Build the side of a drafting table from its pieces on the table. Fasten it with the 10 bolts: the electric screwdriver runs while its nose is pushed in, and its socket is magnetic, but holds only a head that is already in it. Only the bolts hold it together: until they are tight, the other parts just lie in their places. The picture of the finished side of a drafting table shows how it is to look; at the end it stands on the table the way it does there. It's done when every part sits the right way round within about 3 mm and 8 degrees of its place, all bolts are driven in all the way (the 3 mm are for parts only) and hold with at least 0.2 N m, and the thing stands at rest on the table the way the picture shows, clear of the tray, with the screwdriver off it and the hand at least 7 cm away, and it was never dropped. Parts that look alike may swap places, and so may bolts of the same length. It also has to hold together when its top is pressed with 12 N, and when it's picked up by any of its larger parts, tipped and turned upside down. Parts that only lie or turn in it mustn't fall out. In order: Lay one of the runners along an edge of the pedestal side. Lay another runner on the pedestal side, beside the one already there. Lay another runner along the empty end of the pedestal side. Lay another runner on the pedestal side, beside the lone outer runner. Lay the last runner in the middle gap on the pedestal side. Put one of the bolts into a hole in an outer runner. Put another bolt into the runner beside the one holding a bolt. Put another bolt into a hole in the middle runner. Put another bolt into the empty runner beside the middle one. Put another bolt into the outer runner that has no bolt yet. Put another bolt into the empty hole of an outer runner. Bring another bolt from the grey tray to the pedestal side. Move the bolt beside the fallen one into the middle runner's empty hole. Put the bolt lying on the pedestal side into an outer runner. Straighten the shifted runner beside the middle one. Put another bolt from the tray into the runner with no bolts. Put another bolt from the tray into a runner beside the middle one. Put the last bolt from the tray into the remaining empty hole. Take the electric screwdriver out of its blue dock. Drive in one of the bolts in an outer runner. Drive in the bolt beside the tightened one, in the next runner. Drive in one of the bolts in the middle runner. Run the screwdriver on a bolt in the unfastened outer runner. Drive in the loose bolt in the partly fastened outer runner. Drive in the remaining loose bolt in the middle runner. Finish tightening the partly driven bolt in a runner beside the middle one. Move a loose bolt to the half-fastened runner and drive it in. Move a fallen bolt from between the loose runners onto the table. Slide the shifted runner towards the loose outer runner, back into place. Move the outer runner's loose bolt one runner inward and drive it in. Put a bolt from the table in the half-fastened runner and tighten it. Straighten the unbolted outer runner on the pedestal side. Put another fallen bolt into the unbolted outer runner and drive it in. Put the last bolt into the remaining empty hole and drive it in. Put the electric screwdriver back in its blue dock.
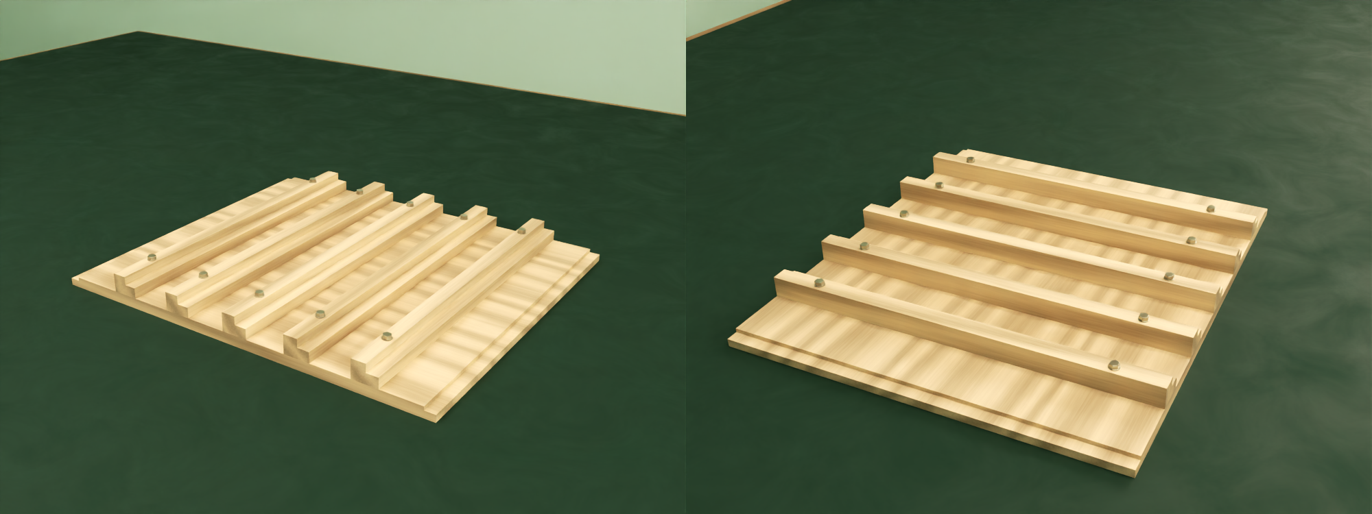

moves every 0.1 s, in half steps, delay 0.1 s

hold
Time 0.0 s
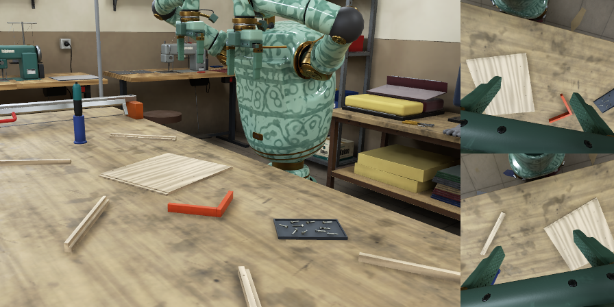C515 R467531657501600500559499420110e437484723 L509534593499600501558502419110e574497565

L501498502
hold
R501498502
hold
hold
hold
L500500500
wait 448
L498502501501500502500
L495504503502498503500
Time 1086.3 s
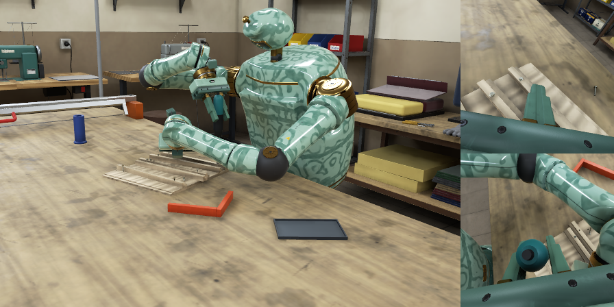C515 R495568594535580451419500441030e431545675 L459600622489551585599503511000e528585545

hold
R499506498
hold
hold
hold
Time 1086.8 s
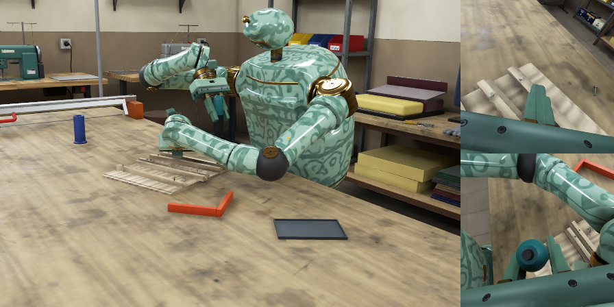C515 R495568594535580451419500441030e431545675 L459600622489551585599503511000e528585545

hold
hold
hold
hold
hold
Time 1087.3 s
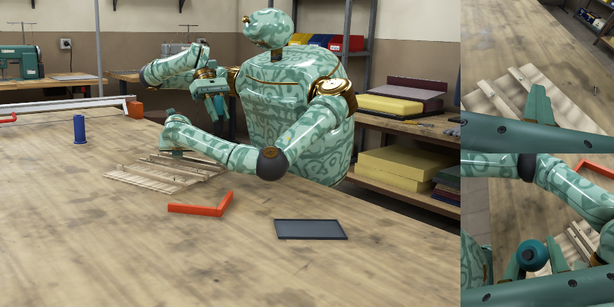C515 R495568595535580451419500441030e431545675 L459600622489551585599503511000e528585545

Re501518497
hold
R499502498
R499494498
R499484498
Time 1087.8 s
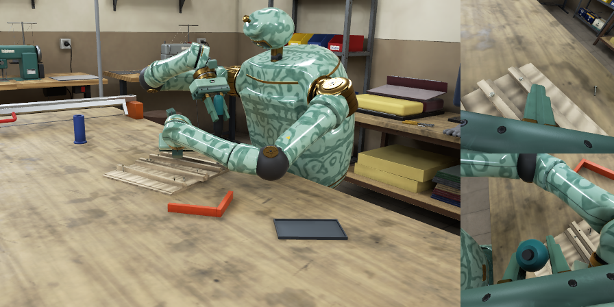C515 R495568595535580451419500441030e432547675 L459600622489551585599503511000e528584545

R499472498
R494464494 L501512502
R488470486 L501508502
R478480467 L499498498
R466490446 L498486494
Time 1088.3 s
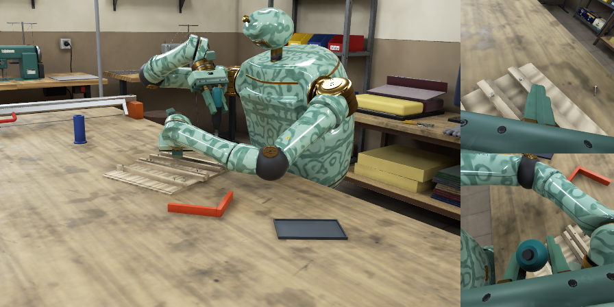C515 R493562592535580451419499441030e432543673 L459600622489552585599503511000e528584545

R458496434 L494480480
R454498432 L488482460
R458500441 L481492443
R467504455 L478498431
R481506472 L478502431
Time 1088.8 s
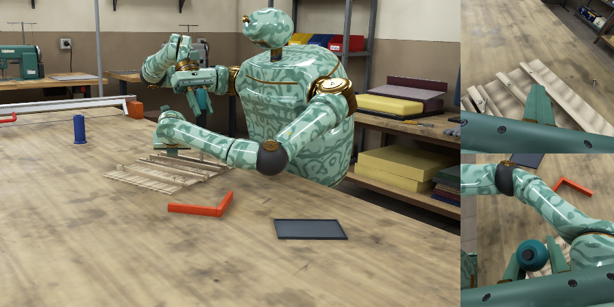C515 R482561576535580451419500441030e434542666 L456597612490553584599502511000e528580543

R492508488 L478500431
R499510498 L483506442
R501508502 L488510460
R501504502 L494516480
L497516492
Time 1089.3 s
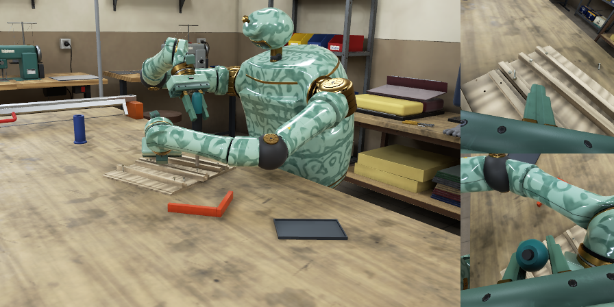C515 R481564573535580451419499442030e435543664 L451599597490553584599502511000e527576541

L500514500
L501512502
L501514502
L501516502
hold
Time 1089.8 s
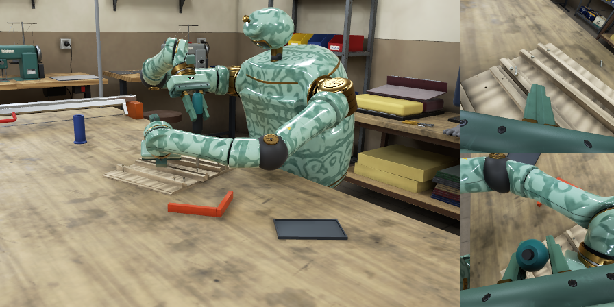C515 R481564573535580451419499442030e435543664 L451600597490552585599503511000e527576541

hold
L500516500
hold
hold
hold
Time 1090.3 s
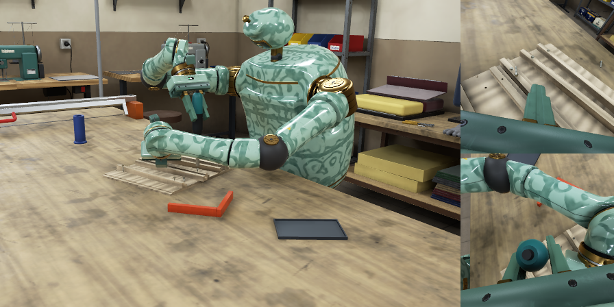C515 R481564573535580451419499442030e435543664 L451600597490551585599503511000e527576541

hold
hold
hold
R500500500
R501502502
R499504503
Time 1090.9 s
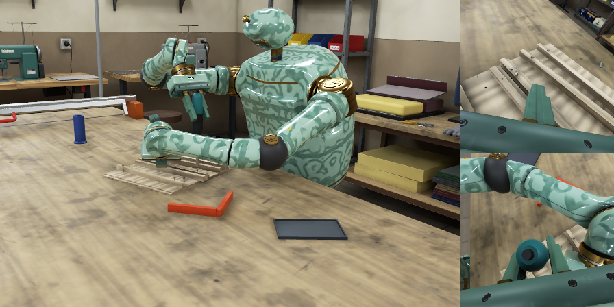C515 R481564573535580451419499442030e435543664 L451600597490551585599503511000e527576541

R498506501
R498506501
R500506500
R500504500
R500504500
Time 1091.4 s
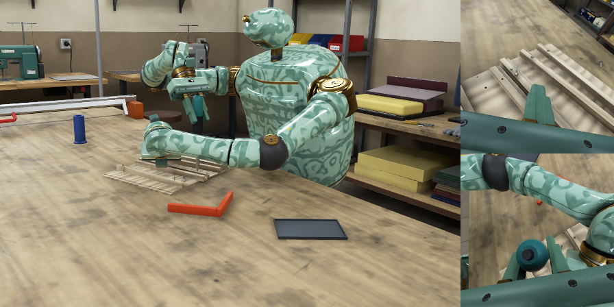C515 R481566574535580451419499442030e435544665 L451600597490551585599503511000e527576541

R500506500
hold
hold
R499506498
hold
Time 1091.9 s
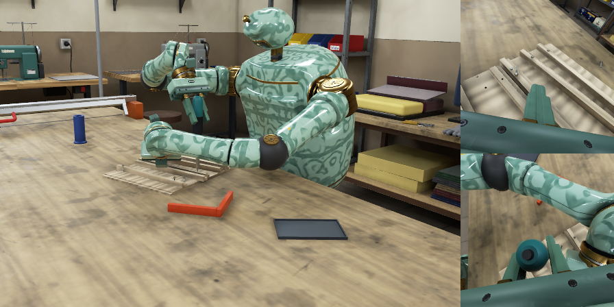C515 R481566574534580450419499442030e434545665 L451600597489551585599503511000e527576541

hold
hold
R500504500
hold
hold
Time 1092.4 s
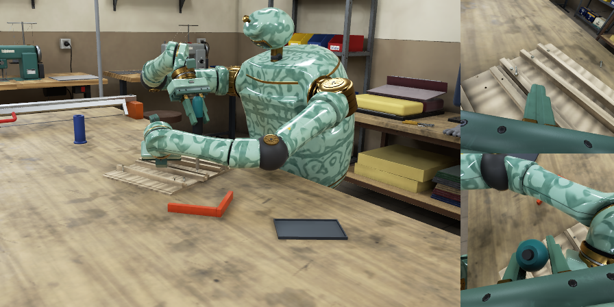C515 R481566574534580450419499442030e434545665 L451600597489551585599503511000e527576541

hold
hold
hold
hold
R500506500
hold
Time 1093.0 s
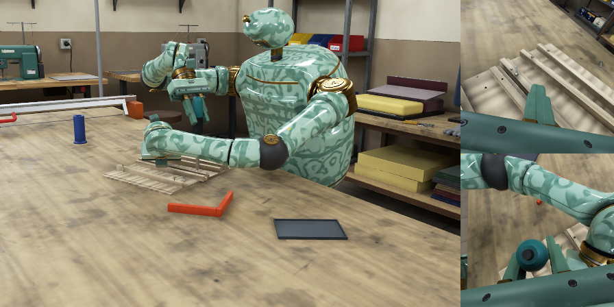C515 R481566574534580450419499442030e434545665 L451600597489551585599503511000e527576541

hold
hold
R499506498
hold
R500508500
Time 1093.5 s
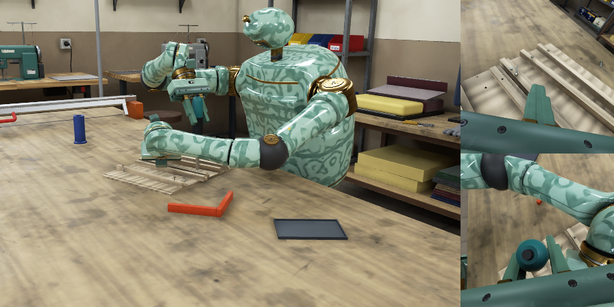C515 R481567574534580450419499442030e434545665 L451600597489551585599503511000e527576541

hold
hold
hold
hold
hold
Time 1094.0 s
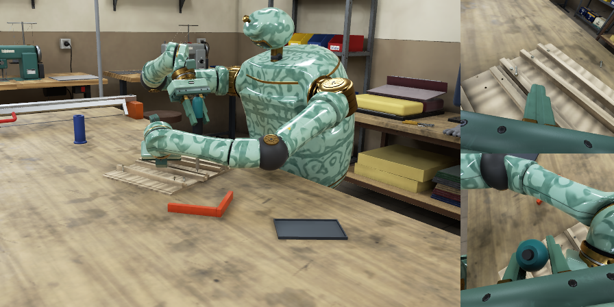C515 R481567574534580450419499442030e434545665 L451600597489551585599503511000e527576541

hold
hold
hold
hold
R499508498
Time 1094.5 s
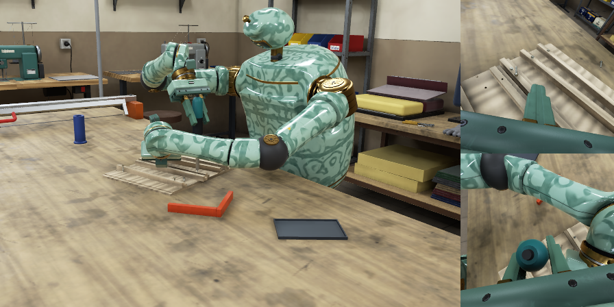C515 R481567574534580450419499442030e434545665 L451600597489551585599503511000e527576541

hold
hold
hold
hold
hold
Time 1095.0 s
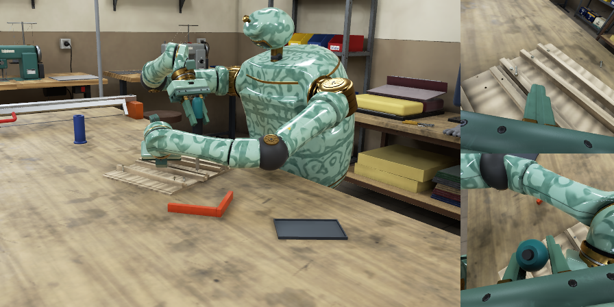C515 R481567574535580450419499442030e434545665 L451600597489551585599503511000e527576541

hold
hold
R500508500
hold
hold
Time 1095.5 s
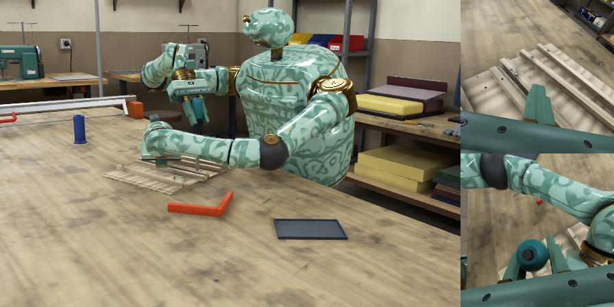C515 R481567574535580450419499442030e434545665 L451600597489551585599503511000e527576541

hold
hold
hold
hold
hold
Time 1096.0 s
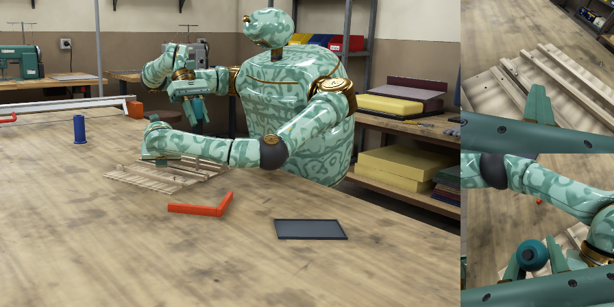C515 R481567574535580450419499442030e434545665 L451600597489551585599503511000e527576541

R500508500
hold
hold
hold
hold
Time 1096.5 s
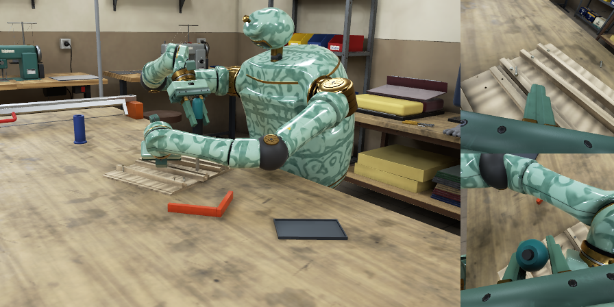C515 R481568574534580450419499442030e434546665 L451600597489551585599503511000e527576541

hold
hold
R499508498
hold
hold
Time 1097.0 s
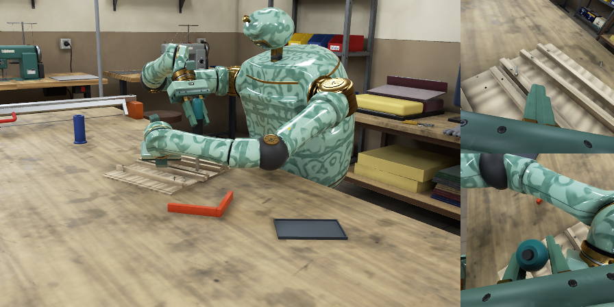C515 R481568574535580450419499442030e434546665 L451600597489551585599503511000e527576541

hold
hold
hold
hold
hold
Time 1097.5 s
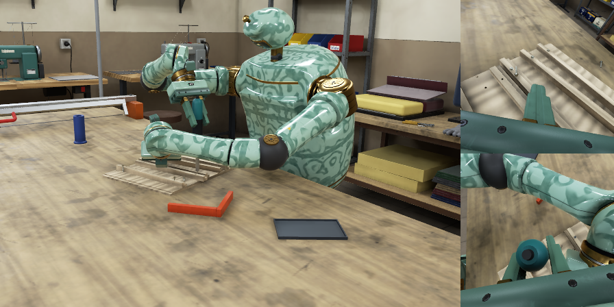C515 R481568574535580450419499442030e434546665 L451600597489551585599503511000e527576541

R500508500
hold
R500506500
hold
hold
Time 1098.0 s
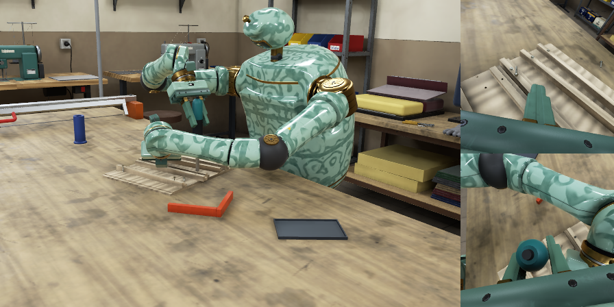C515 R481568574535580450419499442030e434546665 L451600597489551585599503511000e527576541

hold
hold
hold
hold
hold
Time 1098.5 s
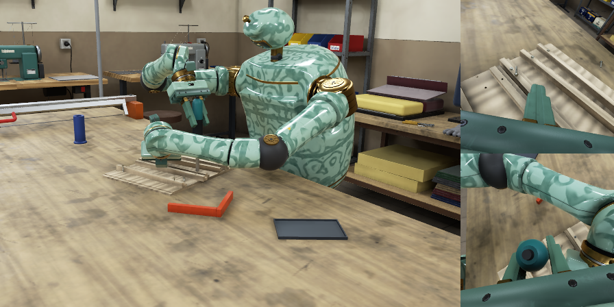C515 R481568574535580450419499442030e434546665 L451600597489551585599503511000e527576541

hold
R500508500
hold
hold
hold
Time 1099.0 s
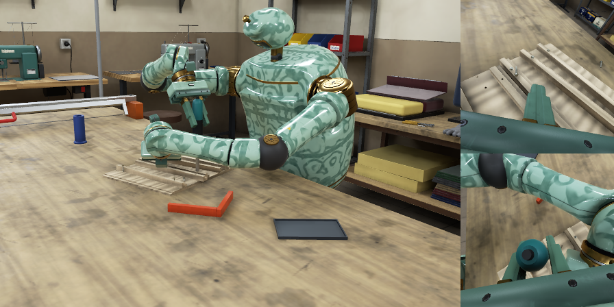C515 R481568574535580450419499442030e434546665 L451600597489551585599503511000e527576541

hold
hold
hold
hold
R499506498
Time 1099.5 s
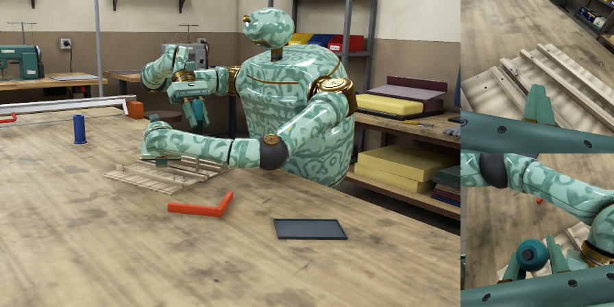C515 R481568574535579450420498441030e434546665 L451600597489551585599503511000e527576541

hold
hold
hold
Re499480506
hold
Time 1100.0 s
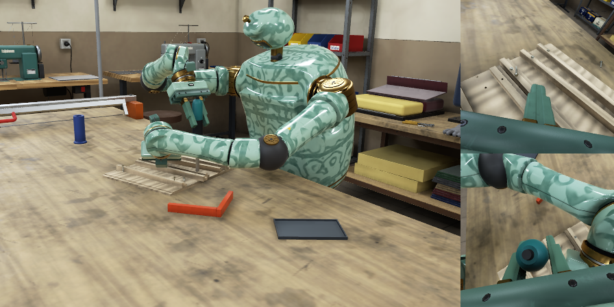C515 R481568574535580450419499442030e434546665 L451600597489551585599503511000e527576541

hold
hold
hold
hold
hold
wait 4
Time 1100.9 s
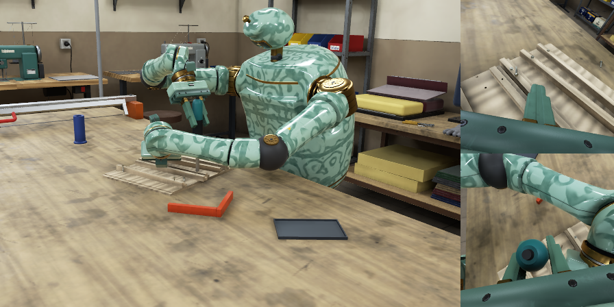C515 R481568574535580450419499442030e434543666 L451600597489551585599503511000e527576541

hold
hold
hold
hold
hold
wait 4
